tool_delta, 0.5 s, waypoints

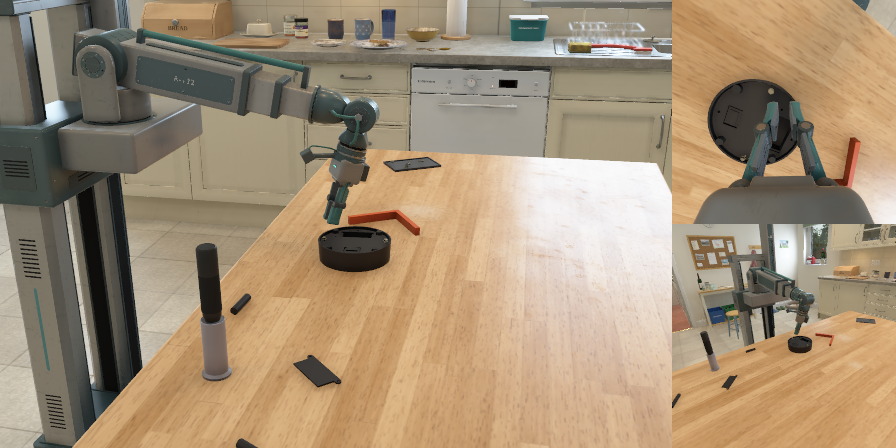R -17 587 1597, -28 96 -5, -31 -5 95, 15. Base. Camera 674, -1 36 93, 100 2 0

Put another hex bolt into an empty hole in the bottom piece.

R395630463499501423499
